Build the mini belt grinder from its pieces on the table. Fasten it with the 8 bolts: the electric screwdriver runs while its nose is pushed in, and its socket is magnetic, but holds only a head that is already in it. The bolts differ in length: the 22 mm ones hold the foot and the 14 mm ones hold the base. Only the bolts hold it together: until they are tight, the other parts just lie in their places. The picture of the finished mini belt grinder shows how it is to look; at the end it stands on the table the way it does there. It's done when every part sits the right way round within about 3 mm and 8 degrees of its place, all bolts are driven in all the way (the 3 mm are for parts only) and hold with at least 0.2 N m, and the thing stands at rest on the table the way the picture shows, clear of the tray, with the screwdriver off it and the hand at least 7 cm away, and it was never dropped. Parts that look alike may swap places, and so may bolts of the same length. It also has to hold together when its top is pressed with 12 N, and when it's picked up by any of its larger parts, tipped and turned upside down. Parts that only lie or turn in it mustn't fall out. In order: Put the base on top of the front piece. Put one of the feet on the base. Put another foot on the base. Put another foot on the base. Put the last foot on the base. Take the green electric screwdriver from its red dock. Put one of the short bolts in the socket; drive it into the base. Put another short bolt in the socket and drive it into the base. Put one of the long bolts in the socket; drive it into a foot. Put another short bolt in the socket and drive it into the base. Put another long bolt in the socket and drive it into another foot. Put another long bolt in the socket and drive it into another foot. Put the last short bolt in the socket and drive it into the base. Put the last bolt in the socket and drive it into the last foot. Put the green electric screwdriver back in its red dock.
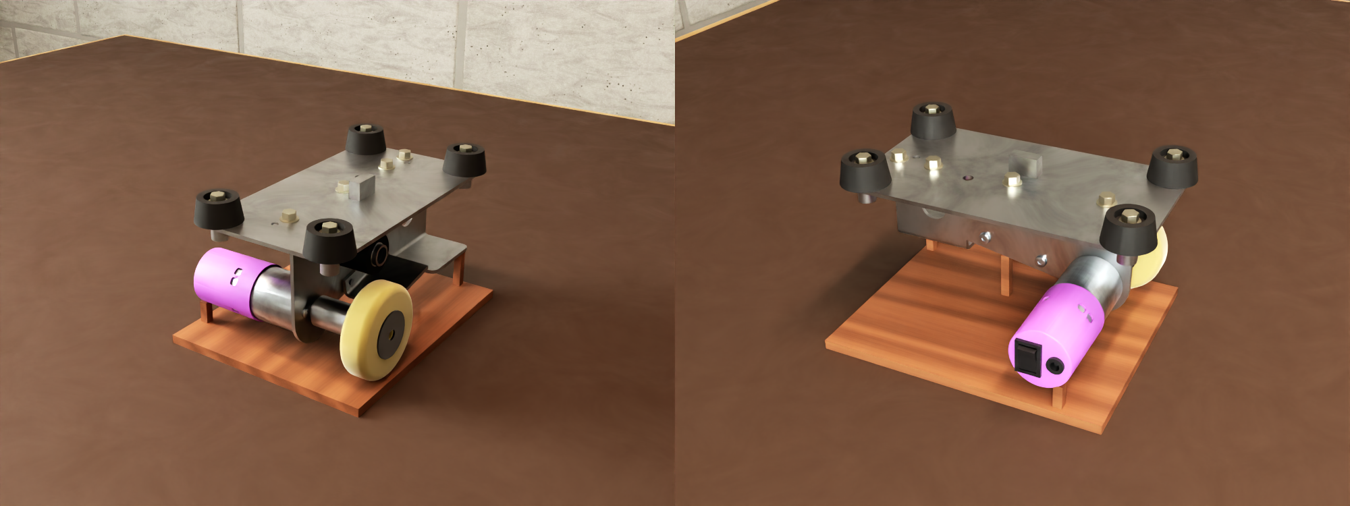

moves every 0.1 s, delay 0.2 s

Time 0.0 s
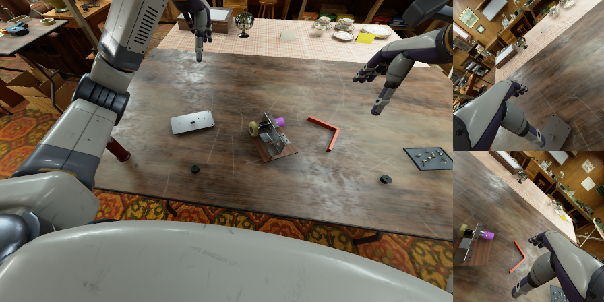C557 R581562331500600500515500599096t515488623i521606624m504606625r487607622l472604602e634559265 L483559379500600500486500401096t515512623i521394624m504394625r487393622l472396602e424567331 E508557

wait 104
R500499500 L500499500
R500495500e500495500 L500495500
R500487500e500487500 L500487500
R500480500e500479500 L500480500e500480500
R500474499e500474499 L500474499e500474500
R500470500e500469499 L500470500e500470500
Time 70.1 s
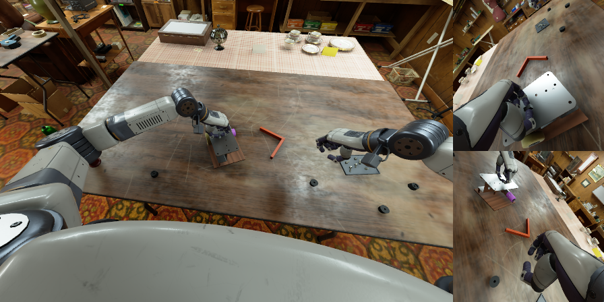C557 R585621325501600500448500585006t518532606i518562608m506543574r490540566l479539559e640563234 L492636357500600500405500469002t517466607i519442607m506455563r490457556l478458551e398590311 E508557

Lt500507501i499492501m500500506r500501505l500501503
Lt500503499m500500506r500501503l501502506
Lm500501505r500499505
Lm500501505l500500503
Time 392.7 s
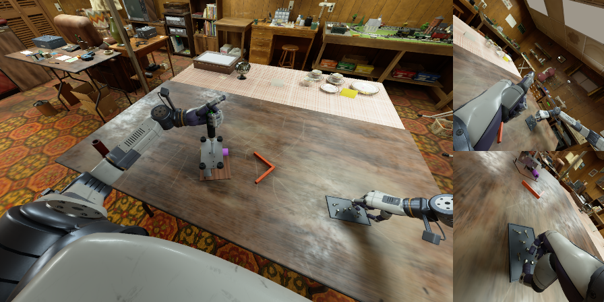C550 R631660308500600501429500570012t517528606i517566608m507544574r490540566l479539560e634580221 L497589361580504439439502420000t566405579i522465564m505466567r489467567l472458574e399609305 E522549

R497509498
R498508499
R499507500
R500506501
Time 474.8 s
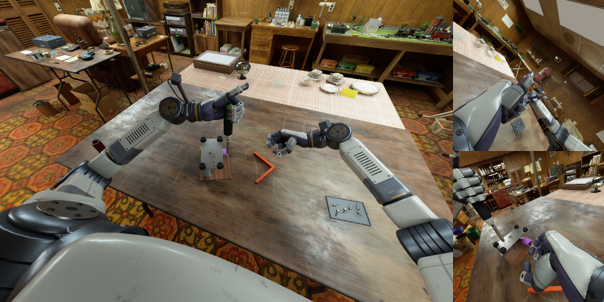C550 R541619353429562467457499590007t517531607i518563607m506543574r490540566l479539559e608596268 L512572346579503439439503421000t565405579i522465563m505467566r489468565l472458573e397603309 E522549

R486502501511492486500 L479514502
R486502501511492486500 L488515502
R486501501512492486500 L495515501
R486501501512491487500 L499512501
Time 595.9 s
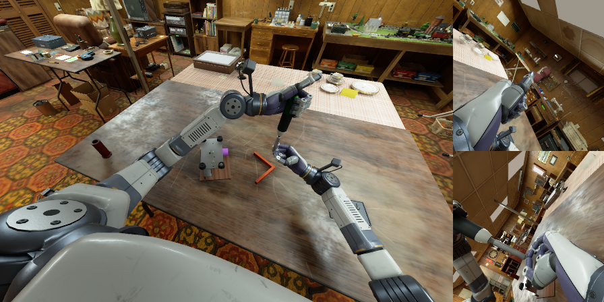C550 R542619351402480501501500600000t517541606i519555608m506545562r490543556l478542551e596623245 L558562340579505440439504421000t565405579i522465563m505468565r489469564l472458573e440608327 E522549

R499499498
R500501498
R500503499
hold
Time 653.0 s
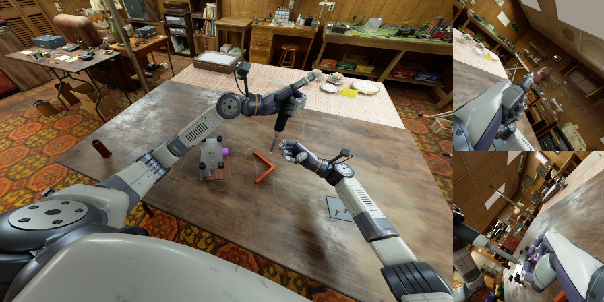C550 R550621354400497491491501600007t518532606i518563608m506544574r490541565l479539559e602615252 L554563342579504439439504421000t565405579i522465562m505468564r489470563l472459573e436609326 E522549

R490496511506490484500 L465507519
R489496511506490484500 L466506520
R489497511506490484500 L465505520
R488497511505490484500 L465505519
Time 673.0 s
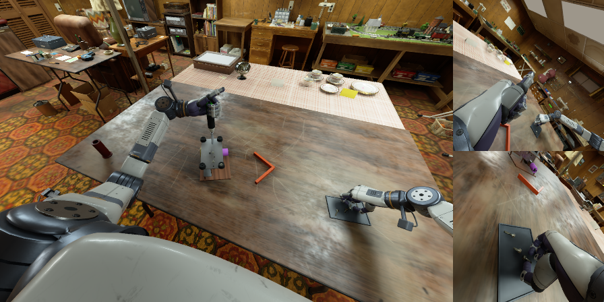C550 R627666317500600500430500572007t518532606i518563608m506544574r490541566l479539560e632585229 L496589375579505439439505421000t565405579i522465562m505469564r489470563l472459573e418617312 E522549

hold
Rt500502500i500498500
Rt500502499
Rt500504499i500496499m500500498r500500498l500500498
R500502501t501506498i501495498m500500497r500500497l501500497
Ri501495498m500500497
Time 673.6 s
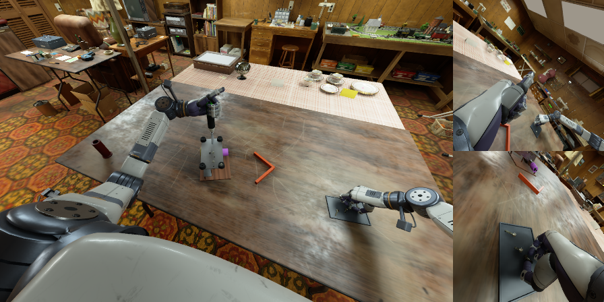C550 R627667316500600500430500572004t518533606i518561607m506544574r490541566l479539560e632585230 L496589375579505439439505421000t565405579i522465562m505469564r489470563l472459573e418617312 E522549

Rt500504498m500500497r500500497l501501497
Rt500502499m500500497r500500497
Ri500498500m500500497l500500498
Rt500502500m500500497r500500497l500500498
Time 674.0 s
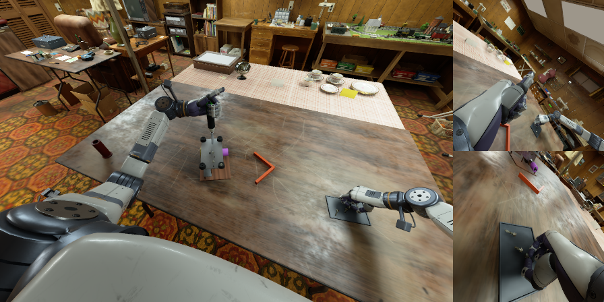C550 R627667316500600500430500572000t518539604i519556605m506544570r490541562l479540556e632585230 L496589375579505439439505421000t565405579i522465562m505469564r489470563l472459573e418617312 E522549

Rt500503500i500497500m500500497l500500498
Rm500500497r500501497l500501498
Rt500504499i500497499m500500497l500501498
Ri500496499
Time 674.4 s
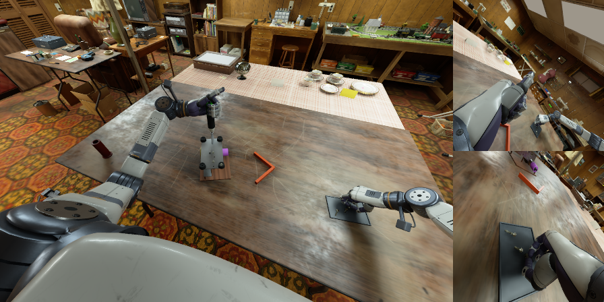C550 R627667317500600500430500572000t518540604i519555606m506544566r491540559l479540553e632585230 L496589375579505439439505421000t565405579i522465562m505469564r489470563l472459573e418617312 E522549

R500500501m500501498r499501498l500501498
R500498501i501496498
R500496501t501504499i501495498r499501499
R500494501r500501499
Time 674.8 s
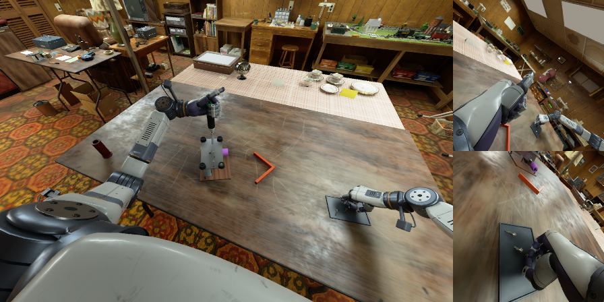C550 R627667317500600500430500572000t518540605i519555607m506544563r490542557l479541551e632585230 L496589375579505439439505421000t565405579i522465562m505469564r489470563l472459573e418617312 E522549

R500491500
R500488500t500505498r500501500
R500490501i501495497
hold
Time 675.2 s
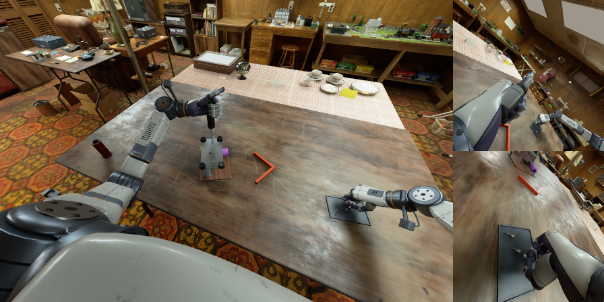C550 R627664316500600500430500572000t518540605i519555607m506545563r490543556l478542551e632584229 L496589375579505439439505421000t565405579i522465562m505469564r489470563l472459573e418617312 E522549

hold
hold
hold
Rt501506497i501493496
R500497500t501510494i502490493
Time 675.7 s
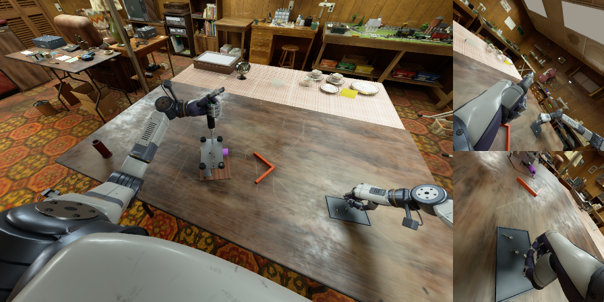C550 R627662316500600500430500572000t518541605i519555607m506545563r490543556l478542551e633583228 L496589375579505439439505421000t565405579i522465562m505469564r489470563l472459573e418617312 E522549

R500494500t501511494i502489493
R500494501
hold
hold
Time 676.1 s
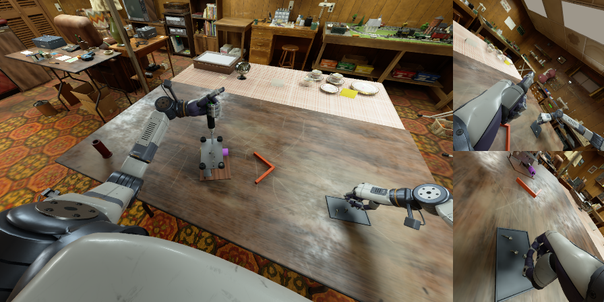C550 R627660316500600500430500572000t518541605i520555607m506545563r490543556l478542551e633582228 L496589375579505439439505421000t565405579i522465562m505469564r489470563l472459573e418617312 E522549

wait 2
Rt502510494
L500504501
R496497503498502502500 L500497501
R492493506496504504500 L500488501500500500500
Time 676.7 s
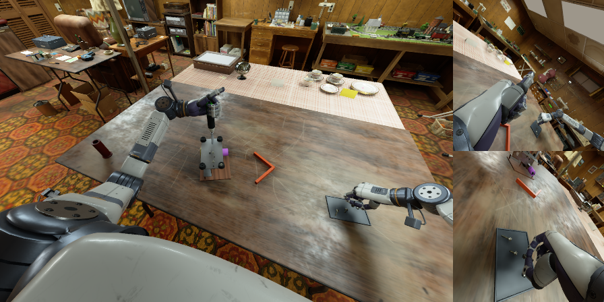C550 R627660316500600500430500572000t518541605i521555608m506545563r490543556l478542551e633582228 L496589375579505439439505421000t565405579i522465562m505469564r489470563l472459573e418617312 E522549

R487488508494507507500 L501478500
R484484509493509509500 L503467497502500500500
R481482509492510511500 L510470491
R478481511491510513500 L519477486
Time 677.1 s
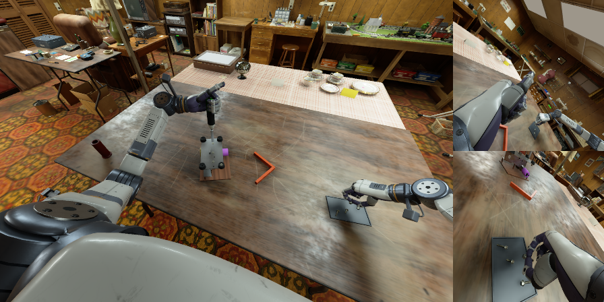C550 R623656318493600494435500576000t518541605i521555608m506545563r490543556l478542551e633581228 L497583374579505439439504421000t565405579i522465562m505469564r489470563l472459573e418615312 E522549

R476482512490510514500e498496514 L526485484
R476483512490510515500 L529489483
R475483512491510515500 L530490483
R474483511492509515500 L530489482
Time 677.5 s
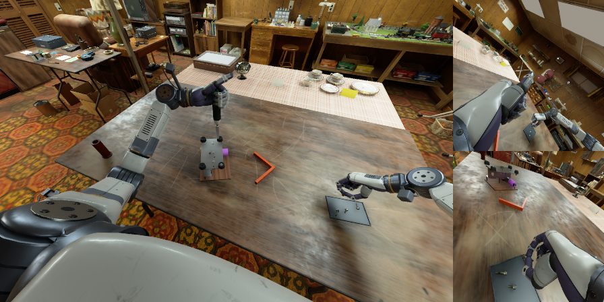C550 R613649322473595483447500585000t518541605i521555608m506545563r490543556l478542551e632581233 L505574369579506439439505421000t565405579i522465562m505469564r489470563l472459573e418614314 E522549

R474483511493509516500 L531489482
R473484511493509517500 L530490483
R473486511493509517500 L529492484
R472486511493509517500 L528492483
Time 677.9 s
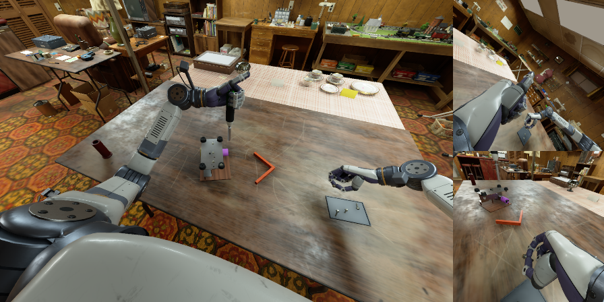C550 R602642327450584478459499591000t518541605i521554608m506545563r490543556l478542551e631582238 L518570362579506439439505421000t565405579i522465562m505469564r489470563l472459573e423615315 E522549

R472486511494509517500i500488492e497504505 L528491483
R471486511495509517500 L529491483
R471487511495508517500t503510494 L530491483
R471488511496508518500 L530491482
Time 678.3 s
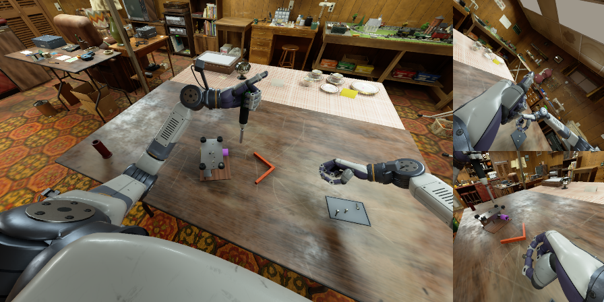C550 R589635332429567479471500596000t518541605i521554608m506545563r490543556l478542551e630584240 L529567355579506439439505421000t565405579i522465562m505469564r489470563l472459573e428616317 E522549

R472489511496508518500 L530491482
R472490510497508518500e491520498 L530492482
R470492510497508518500e487528497 L530492482
R469494511498509518500e483534496 L529493483
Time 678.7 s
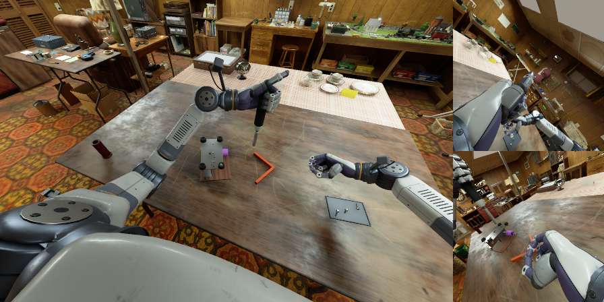C550 R577629337413547484482500598000t519541605i521554608m506545563r490543556l478542551e627589241 L542564348579506439439505421000t565405579i522465562m505469564r489470563l472459573e434615319 E522549

R468496512498508518500e478537497 L526496486
R467497512498507519500e473539498 L523500489
R467497512499506519500 L519502491
R467498513499504519500e467536504 L515503494
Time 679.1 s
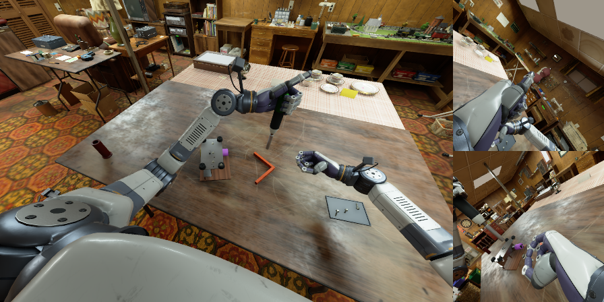C550 R564626342403522493493500600000t519541605i521554608m506545563r490543556l478542551e621601240 L553562341579505439439505421000t565405579i522465562m505469564r489470563l472459573e442615321 E522549

R469499513500503518500e463535507 L509502497e504499501
R471501511500502516500e462531507
R476501509500502513500
R480501507500501511500 L499499499r500497494
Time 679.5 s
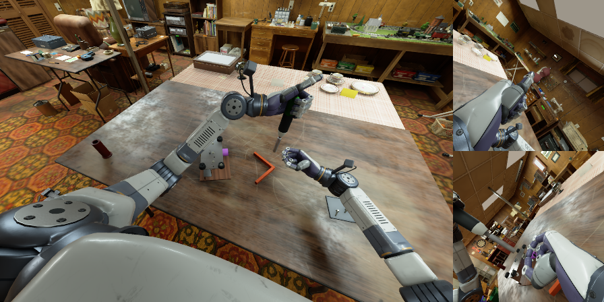C550 R551624347400496499499500600000t519541605i521554608m506545563r490543556l478542551e607616242 L559563339579505439439505421000t565405579i522465562m505469564r489470563l472459573e447615321 E522549

R485500505500501509500
R488499504500501507500i501488491e482510502
R493500502
Ri501488492
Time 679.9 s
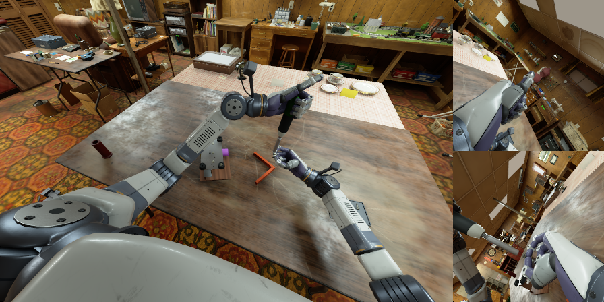C550 R543624350402481500500500600000t519541605i521554608m506545563r490543556l478542551e597623245 L559563339579506439439505421000t565405579i522465562m505469563r489470563l472459573e447615321 E522549

R499499500i503489493
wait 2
Rt502510495
hold
Ri503489492
hold
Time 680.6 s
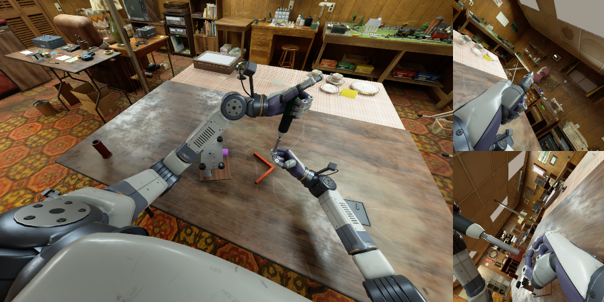C550 R542624351402480501501500600000t519541605i519554608m506545563r490543556l478542551e594625245 L559563339579506439439505421000t565405579i522465562m505469563r489470563l472459573e447615321 E522549

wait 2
R501499499
R501497499
R501495499
R501494499
R500494499499500501500
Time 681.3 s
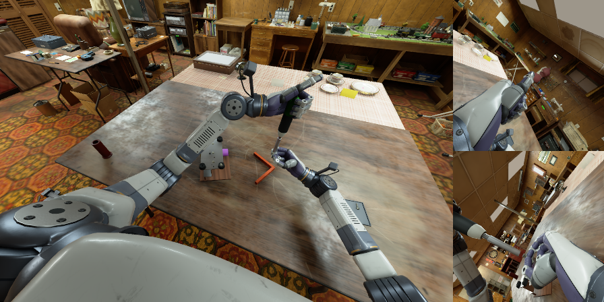C550 R542623351402480501501500600000t519541606i519554608m506545563r490543556l478542551e594625245 L559563339579506439439505421000t565405579i522465562m505469563r489470563l472459573e447615321 E522549

R500495500498500501500
R500496499496500500500
R500494499495500500500
R499493499494500500500
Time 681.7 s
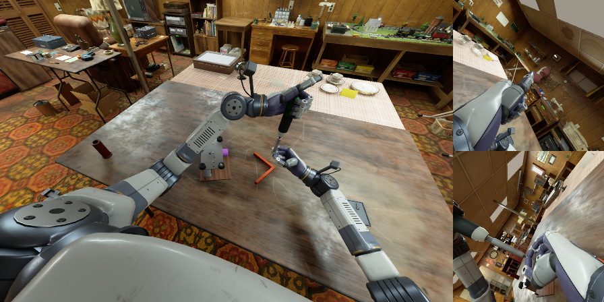C550 R542621350402479501501502600000t519541605i519554608m506545563r490543556l478542551e595624244 L559563339579506439439505421000t565405579i522465562m505469563r489470563l472459573e447615321 E522549

R499492500493500500500
R500492500493500500500t501510495
R500492500494500500500
R500493500496500500500
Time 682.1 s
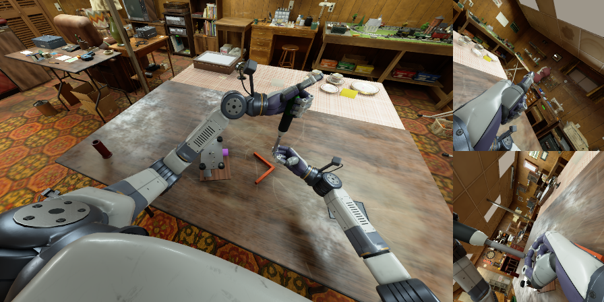C550 R542619350402479503501511599000t519541606i519555608m506545563r490543556l478542551e599622243 L558562339579506440439506421000t565405579i522465562m505469563r489470563l472459573e447614322 E522549

R499493500497500500500
R499494500498500500500i503488491
R499494500498500500500
R499494500
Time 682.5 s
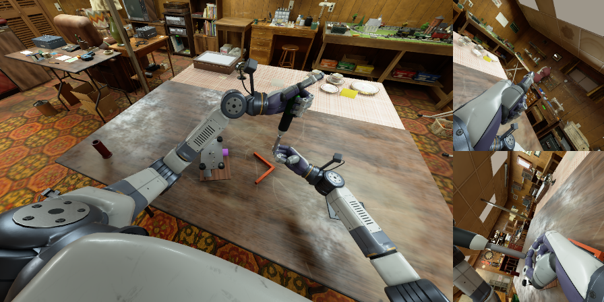C550 R542617350402479505501518598000t518541606i519555608m506545563r490543556l478542551e602620243 L558562339579507440439506421000t565405579i522465562m505469563r489470563l472460573e447614322 E522549

hold
hold
Rt503509495
hold
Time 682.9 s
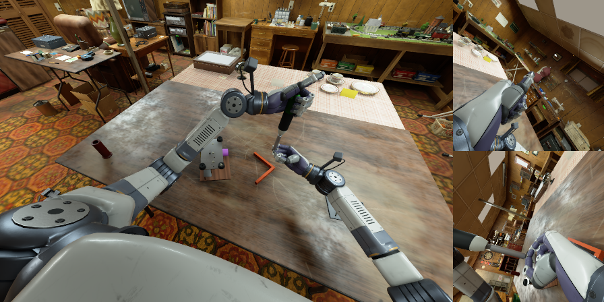C550 R542617350402479505501519598000t518542605i519555608m506545563r490543556l478542551e603619243 L558561339579508440439506421000t565405579i522465562m505469563r489470563l472459573e447614323 E522549

R501496500
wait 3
R499497499
R499499500501500499500
R499501500503500499500
R500503500506500499500
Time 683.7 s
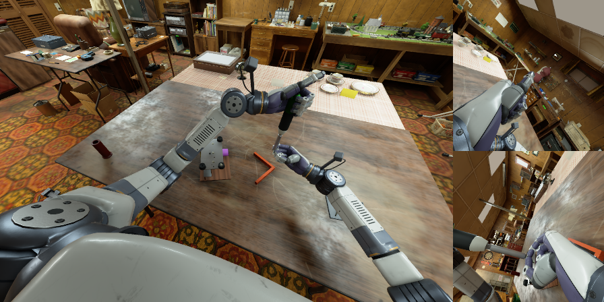C550 R542616350402479505501519598000t518542605i519555608m506545563r490543556l478542551e603619243 L558561339579508440439506421000t565405579i522465562m505469563r489470563l472459573e447613323 E522549

R501505500507500500500
R501505500506500500500
R500504499506500499500 Lm500495493
R500503499
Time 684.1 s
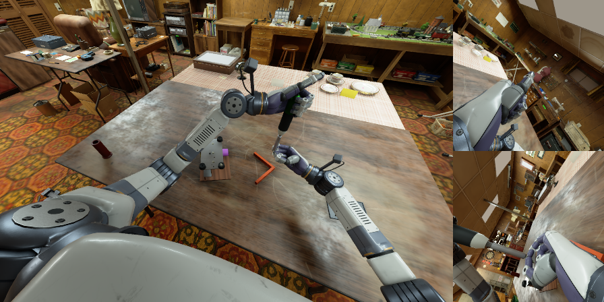C550 R542618351402479503501512599000t518541605i519555608m506545563r490543556l478542551e600621243 L559562339579508440439506421000t565405579i522465562m505469563r489470563l472459573e447614322 E522549

hold
hold
hold
Rt503509496
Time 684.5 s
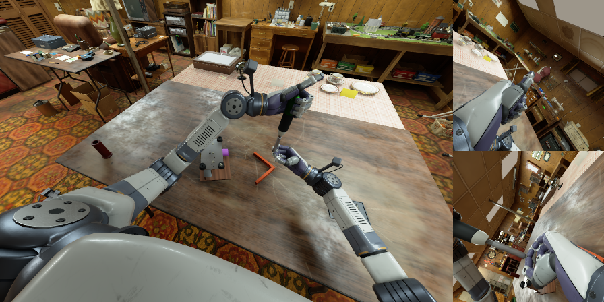C550 R543619350402479502501507600000t518541606i519555608m506545563r490543556l478542551e598623244 L559562339579507440439506421000t565405579i522465562m505469563r489470563l472460573e447614322 E522549

Ri503487491
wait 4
R500500500502500500500
R500502500504500500500
R499505500505500500500
R499508500504500500500
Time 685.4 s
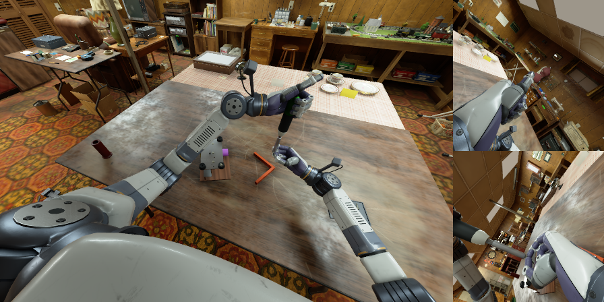C550 R543619350402479502501506600000t518541606i519555608m506545563r490543556l478542551e598623244 L559563339579507439439505421000t565405579i522465562m505469563r489470563l472460573e447614322 E522549

R499508500503500500500
hold
hold
hold
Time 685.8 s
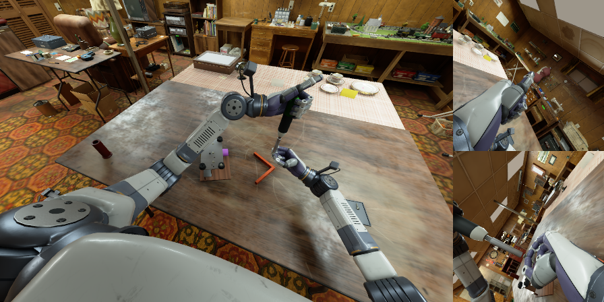C550 R542622351402479501501500600000t519541606i519555608m506545563r490543556l478542551e594625244 L559563339579506439439505421000t565405579i522465562m505469563r489470563l472460573e447615321 E522549

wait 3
R500500499
Ri503488490
hold
R501499500
R502498499
R502497499t501510495
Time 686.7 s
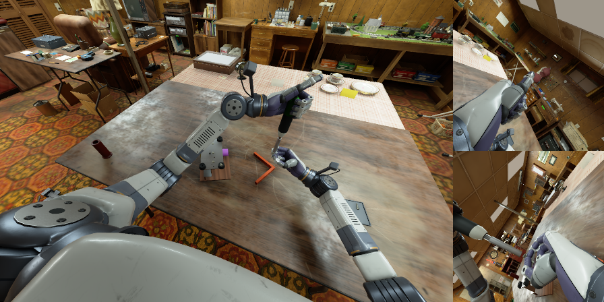C550 R542622350402479501501500600000t520541606i519555608m506545563r490543556l478542551e594625244 L559563339579506439439505421000t565405579i522465562m505469563r489470563l472460573e447615321 E522549

R500496499499500500500
R500496499497500500500
R500495500495500500500
R500494500494500500500
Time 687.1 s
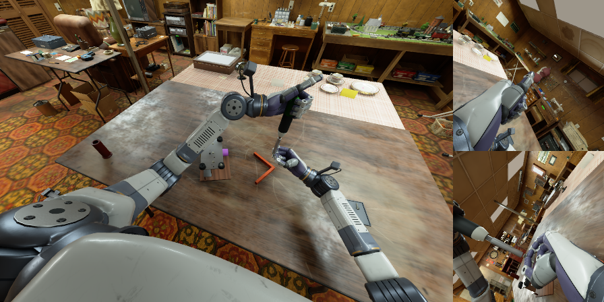C550 R543621350402479501501501600000t520541606i519555608m506545563r490543556l478542551e595625244 L559563339579506439439505421000t565405579i522465562m505469563r489470563l472460573e447615321 E522549

R499493500493500500500
R500492500494500500500t501509495
R500492501495500500500
R500492501496500500500
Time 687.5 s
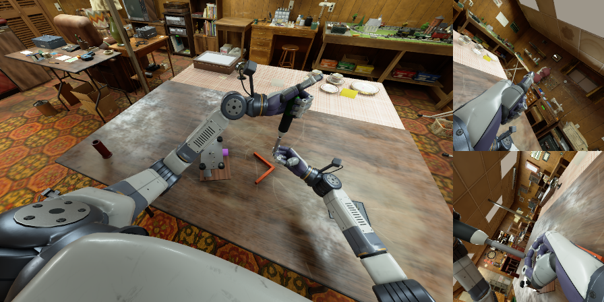C550 R543619350402479503501509600000t519541606i519555608m506545563r490543556l478542551e598623243 L559562339579506440439505421000t565405579i522465562m505469563r489470563l472460573e447615322 E522549

R499492501497500499500
R499493500498500499500
R500493500499500500500
R500495500499500500500
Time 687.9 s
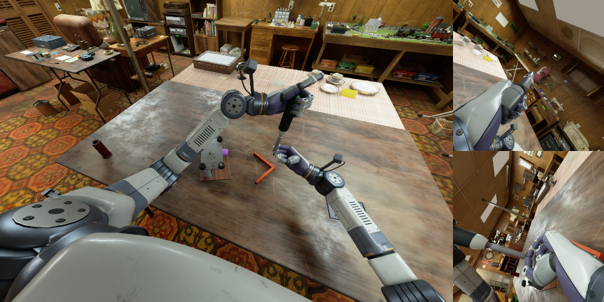C550 R543618351402479504501516599000t518541606i519555608m506545563r490543556l478542551e601621243 L559562339579507440439506421000t565405579i522465562m505469563r489470563l472459573e447614322 E522549

R499496500
hold
R500497501
R501497501
